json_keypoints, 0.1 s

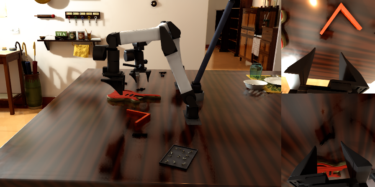R 320 -185 820, -8 6 -99, -99 12 9, 75. L 400 297 889, 3 2 -100, 1 100 2, 75. Camera 263 1599 1262, 4 -96 -28, -100 -4 1
{"right": {"points": [329.9, -191.5, 939.1, 366.9, -190.1, 815.5, 272.9, -179.1, 823.9]}, "left": {"points": [396.8, 294.9, 1008.9, 400.6, 344.7, 889.9, 399.6, 249.7, 888.0]}}

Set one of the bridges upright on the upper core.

{"right": {"points": [337.5, -201.7, 934.4, 370.0, -176.4, 812.0, 276.7, -191.6, 821.0]}, "left": {"points": [396.8, 294.8, 1008.9, 400.6, 344.6, 889.9, 399.6, 249.6, 888.0]}}
